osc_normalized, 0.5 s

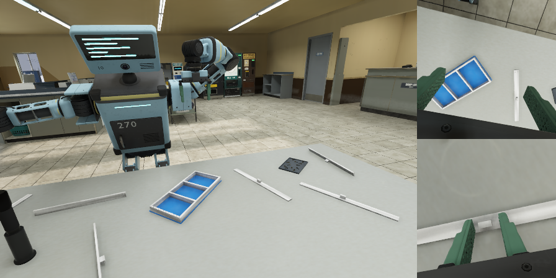R 478 -506 24, 12 36 -93, 94 -33 -1, 34. L 318 291 351, 0 0 -100, 0 100 0, 110. Base. Camera 1245 117 474, -92 22 -32, 25 97 -4

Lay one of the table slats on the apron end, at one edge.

[0.000, 0.000, 0.000, 0.000, 0.000, 0.000, 1.00, 0.000, 0.000, 0.000, 0.000, 0.000, 0.000, -1.00, 0.000, 0.000, 0.000]
